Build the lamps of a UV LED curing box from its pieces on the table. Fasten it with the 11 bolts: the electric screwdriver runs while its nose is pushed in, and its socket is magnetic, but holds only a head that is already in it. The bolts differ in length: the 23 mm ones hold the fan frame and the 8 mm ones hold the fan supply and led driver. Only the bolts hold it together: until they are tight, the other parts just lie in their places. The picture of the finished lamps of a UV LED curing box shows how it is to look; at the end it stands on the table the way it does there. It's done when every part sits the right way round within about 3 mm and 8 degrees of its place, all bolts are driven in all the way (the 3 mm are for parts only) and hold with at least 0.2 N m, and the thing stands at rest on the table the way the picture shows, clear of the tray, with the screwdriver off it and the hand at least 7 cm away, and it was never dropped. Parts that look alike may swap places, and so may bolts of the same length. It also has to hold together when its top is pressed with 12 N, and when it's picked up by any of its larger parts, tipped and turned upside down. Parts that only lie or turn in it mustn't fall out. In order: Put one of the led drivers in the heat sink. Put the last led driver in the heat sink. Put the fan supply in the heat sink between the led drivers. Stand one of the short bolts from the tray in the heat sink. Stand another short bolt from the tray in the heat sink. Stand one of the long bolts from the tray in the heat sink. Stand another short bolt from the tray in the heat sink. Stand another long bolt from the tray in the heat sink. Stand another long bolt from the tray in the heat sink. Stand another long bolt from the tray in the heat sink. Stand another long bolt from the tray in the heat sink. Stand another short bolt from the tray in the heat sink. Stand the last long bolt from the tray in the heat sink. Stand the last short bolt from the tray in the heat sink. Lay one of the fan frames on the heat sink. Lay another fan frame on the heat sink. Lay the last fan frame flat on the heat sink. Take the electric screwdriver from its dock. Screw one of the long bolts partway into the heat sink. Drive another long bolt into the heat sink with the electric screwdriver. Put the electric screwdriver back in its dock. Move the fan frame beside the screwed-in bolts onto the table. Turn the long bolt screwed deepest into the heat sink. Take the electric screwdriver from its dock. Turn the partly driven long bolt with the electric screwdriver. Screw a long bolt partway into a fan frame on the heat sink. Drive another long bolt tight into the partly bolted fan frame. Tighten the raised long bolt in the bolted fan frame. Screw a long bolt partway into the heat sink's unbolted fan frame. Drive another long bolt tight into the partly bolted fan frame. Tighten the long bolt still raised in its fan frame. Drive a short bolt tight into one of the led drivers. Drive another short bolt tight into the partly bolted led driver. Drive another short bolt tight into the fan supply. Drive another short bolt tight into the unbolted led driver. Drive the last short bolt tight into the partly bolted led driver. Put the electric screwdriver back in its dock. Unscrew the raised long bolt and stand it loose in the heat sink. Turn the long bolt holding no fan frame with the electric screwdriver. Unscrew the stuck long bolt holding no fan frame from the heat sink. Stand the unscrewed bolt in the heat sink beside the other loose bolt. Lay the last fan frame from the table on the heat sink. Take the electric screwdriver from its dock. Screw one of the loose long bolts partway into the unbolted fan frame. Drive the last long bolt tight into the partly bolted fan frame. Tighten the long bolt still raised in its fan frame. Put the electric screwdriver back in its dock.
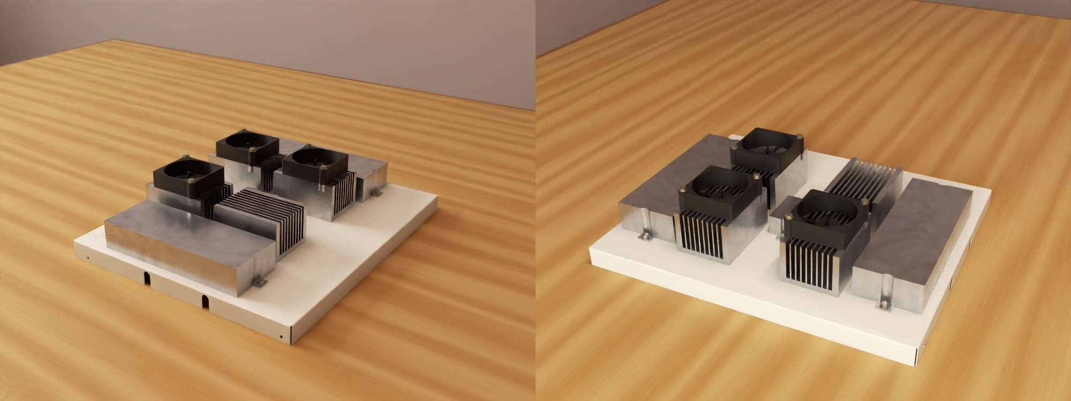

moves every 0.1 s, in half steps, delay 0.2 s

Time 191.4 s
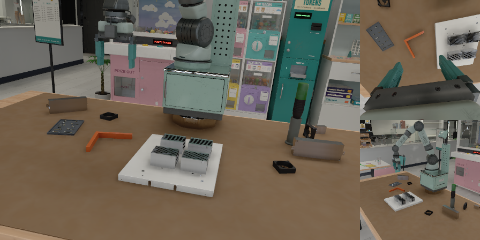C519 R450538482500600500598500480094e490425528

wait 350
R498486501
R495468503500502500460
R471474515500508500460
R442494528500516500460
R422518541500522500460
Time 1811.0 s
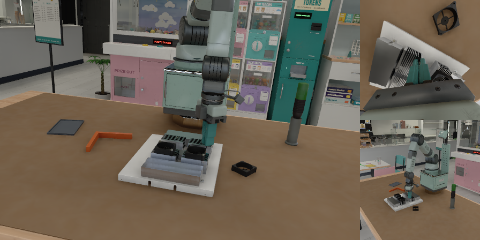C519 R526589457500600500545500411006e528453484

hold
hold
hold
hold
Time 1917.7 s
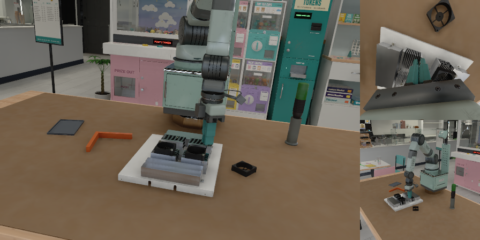C519 R526588457500600500532500405006e529452485

R500500500500496500500
hold
R500500500500496500500
hold
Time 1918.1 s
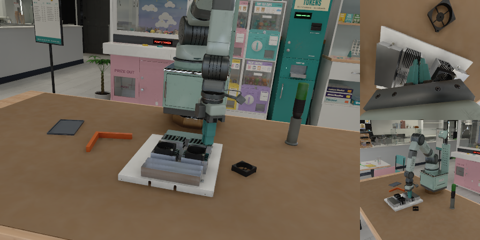C519 R526588457500600500534500406006e529452485

R500500500500496500500
hold
hold
R500500500500498500500
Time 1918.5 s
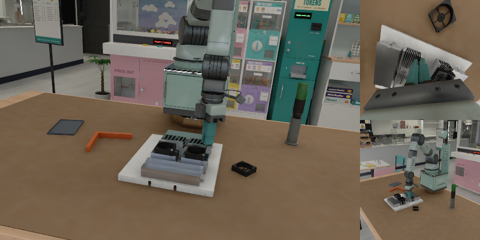C519 R526588456500600500536500407006e528452485

R500500500500496500500
hold
R500500500500496500500
hold
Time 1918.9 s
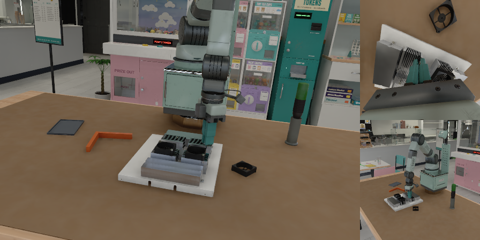C519 R526588456500600500538500407006e528452485

R498500501502496499500
hold
hold
R500500500500498500500
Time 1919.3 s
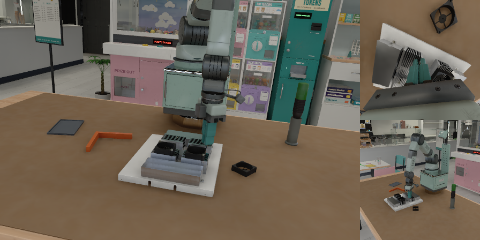C519 R526588456500600500540500408006e528452485

R500500500500496500500
R500500500500496500500
R500500500500496500500
hold
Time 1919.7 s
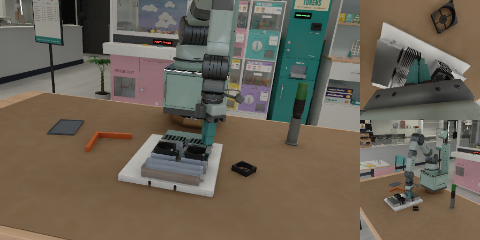C519 R526588456500600500542500409006e528452485

R500500500500496500500
hold
R501500502500496500500
R500500500
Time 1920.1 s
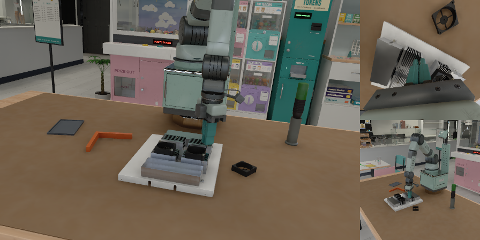C519 R526588456500600500544500410006e528452485

R500500500500498500500
R500500500500498500500
R500500500500496500500
hold
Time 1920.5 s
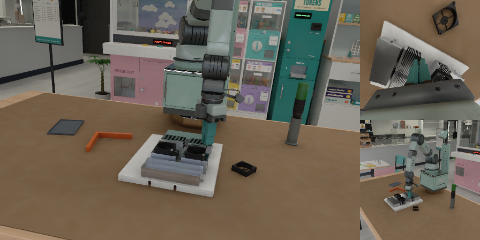C519 R526588456500600500545500411006e527452485

R500500500500496500500
hold
R500500500500496500500
hold
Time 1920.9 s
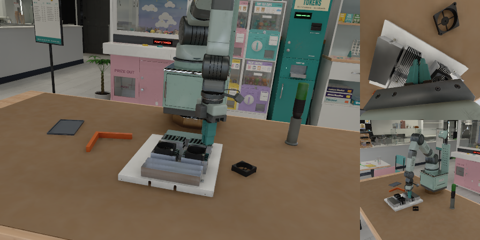C519 R526588456500600500547500412006e527452484

R500500500500496500500
hold
R500500500500496500500
hold
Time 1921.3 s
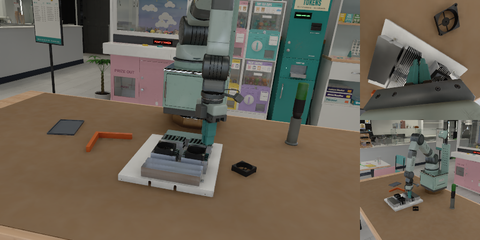C519 R526588456500600500549500413006e527452484

R498500501500496500500
hold
R499500503
R499500503500498500500
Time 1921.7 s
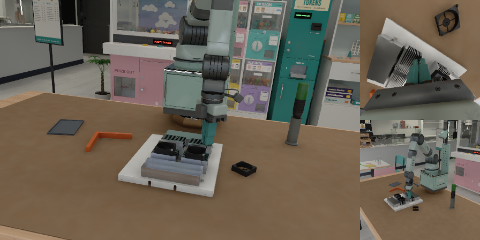C519 R526588456500600500551500414006e527452484

R499500503500496500500
hold
R499500503503496501500
hold
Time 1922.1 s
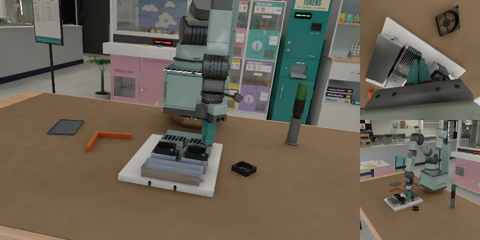C519 R526588456500600499553499415006e526452484

R499500503502496499500
hold
R499500503500498500500
R501500502500496500500
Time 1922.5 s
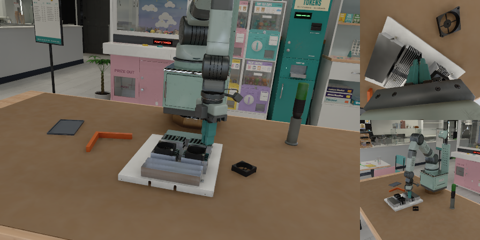C519 R526588456500600500555500416006e526452484

hold
R500500500501496502500
hold
hold
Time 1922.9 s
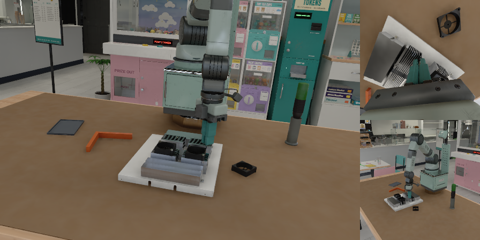C519 R526588456500600500557500418006e526452484

hold
hold
hold
hold
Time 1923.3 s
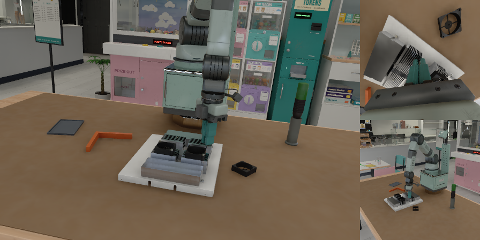C519 R526588456500600500557500418006e527452484

hold
R500500500500498500500
hold
R498502501500496500500
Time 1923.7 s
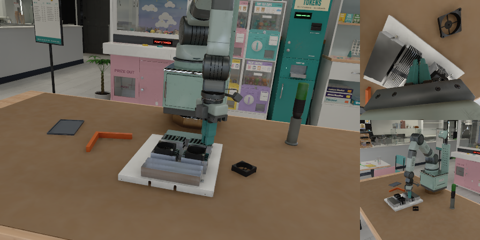C519 R526588456500600500557500418006e527452484

hold
R498500501500496500500
hold
R498500501500498500500
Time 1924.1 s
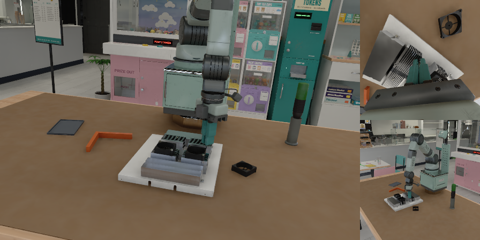C519 R526588456500600500559500419006e526452484

R498500501500496500500
hold
hold
R498500501502496499500
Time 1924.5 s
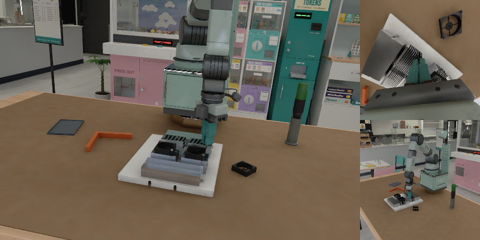C519 R526588456500600499561500421006e526452484

hold
R499500503501496502500
hold
R501500502500498500500
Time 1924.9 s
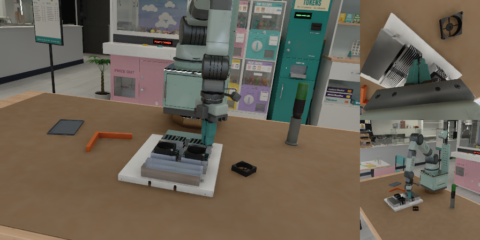C519 R526588456500600500563500422006e526452484

R499500503500498500500
R499500503500496500500
hold
R498500501503496501500
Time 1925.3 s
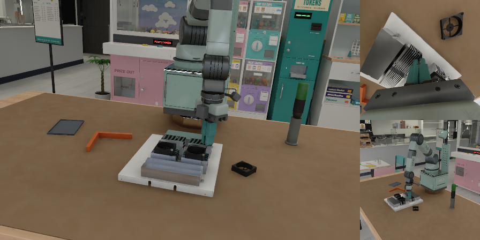C519 R526588456500600499564499423006e525452484

hold
R498500501500496500500
hold
R499500503500498500500
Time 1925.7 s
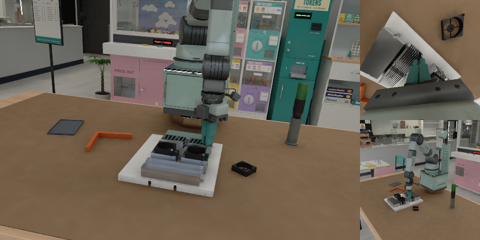C519 R526588456500600500566500425006e525452484

R498500501501496502500
hold
R499500503500496500500
hold
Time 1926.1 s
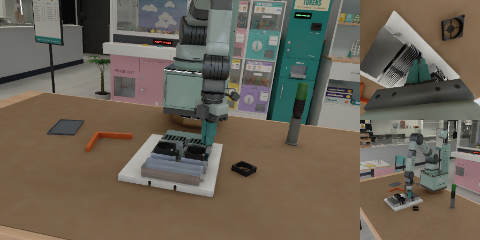C519 R526588456500600500567500426006e525452484

R499500503500496500500
hold
R500500500
R500500500503498501500
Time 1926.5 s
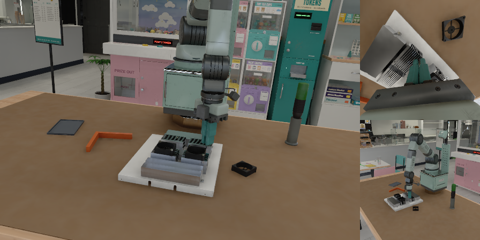C519 R526588456500600499569499428006e525452484

R500500500503496501500
R500500500500496500500
hold
R500500500500496500500
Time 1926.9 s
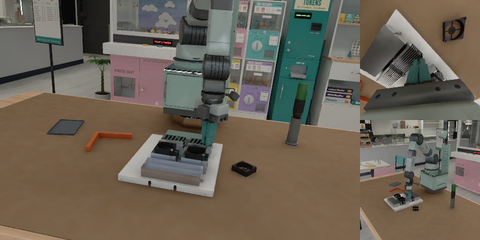C519 R526588456500600500570500429006e525452484

hold
R500500500500496500500
hold
R500500500500496500500
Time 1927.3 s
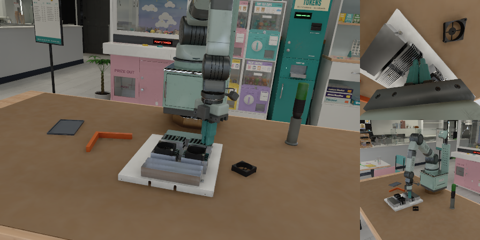C519 R526588456500600500572500430006e525452484

hold
R500500500500496500500
hold
R498500501500498500500
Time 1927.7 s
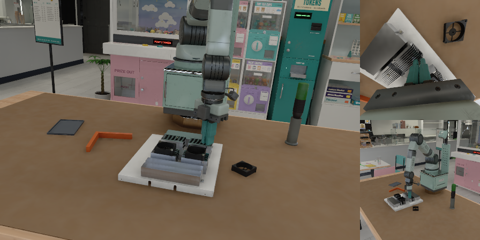C519 R526588456500600500573500432006e525452484

R498500501500498500500
R498500501500496500500
hold
R498500501500496500500
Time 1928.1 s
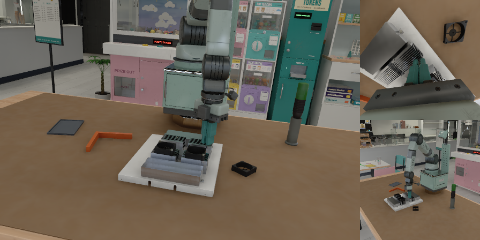C519 R526588456500600500575500433006e524452484

hold
hold
R498500501501496502500
hold
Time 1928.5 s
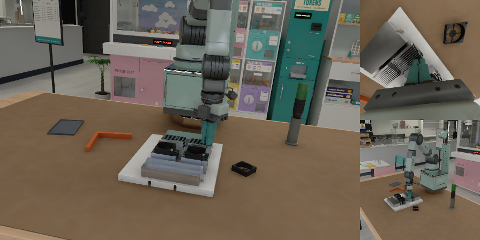C519 R526588456500600500576500435006e524452484

R501500502500496500500
hold
R501500502500496500500
hold
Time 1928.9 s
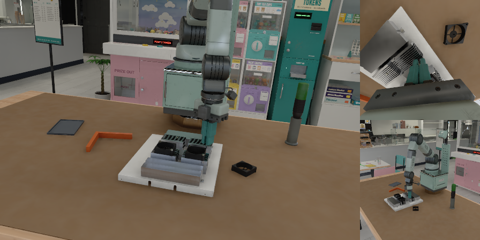C519 R526588456500600500577500436006e524452484

R501500502500496500500
hold
R501500502500496500500
hold
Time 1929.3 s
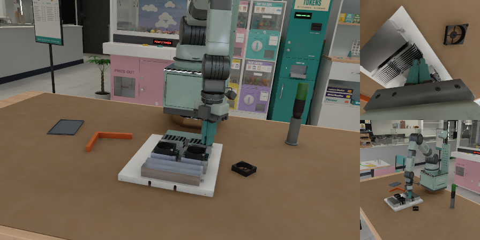C519 R526588456500600500579500438006e524452484

R498500501501496502500
hold
R498502501500496500500
hold
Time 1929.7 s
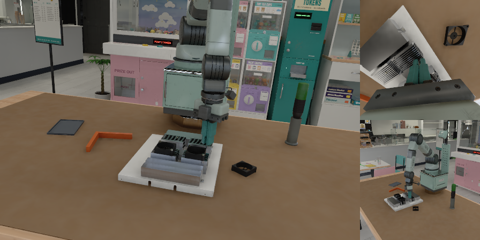C519 R526588456500600500580500440006e524452484

R499502503502496499500
hold
hold
R499500503501496502500
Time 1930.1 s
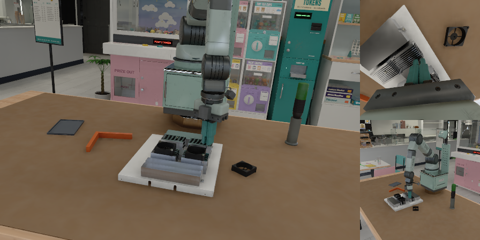C519 R526588456500600500581499442006e523452484

hold
R499502503500496500500
hold
R499500503
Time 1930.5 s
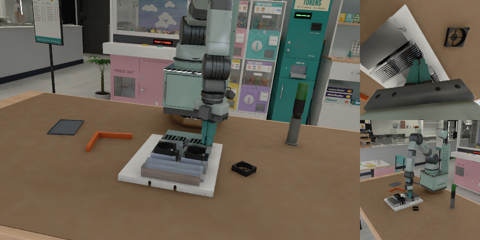C519 R526588456500600500582500443006e524452484

R499500503503496501500
hold
R498500501500496500500
hold
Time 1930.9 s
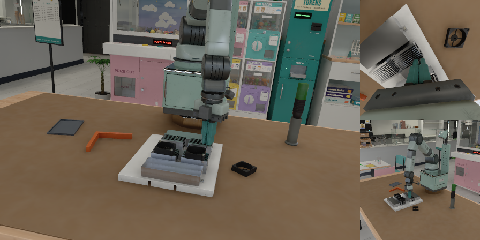C519 R526588456500600500584500445006e524452484

R498502501500498500500
R498502501501496502500
hold
hold
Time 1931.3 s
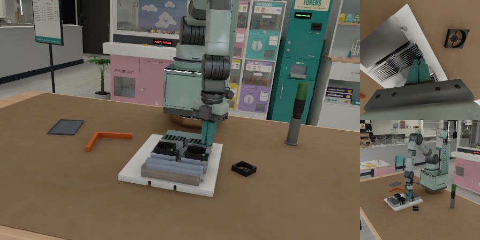C519 R526588456500600500585500447006e523452484

R498502501500498500500
hold
hold
hold
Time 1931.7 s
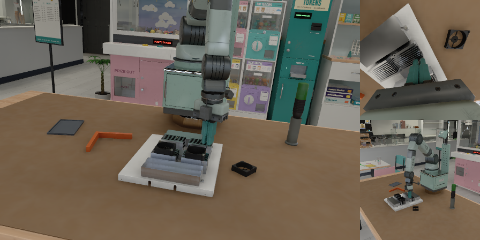C519 R526588456500600500585500448006e523452484

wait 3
R498500501500498500500
hold
R498500501501496502500
hold
hold
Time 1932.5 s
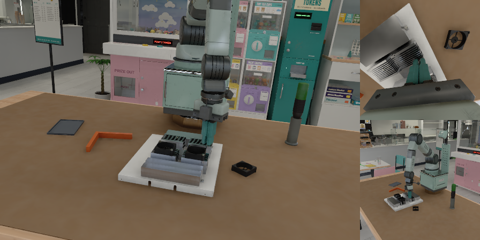C519 R526588456500600499586499449006e523452484

R498500501502498499500
R498500501502496499500
hold
R498500501500496500500
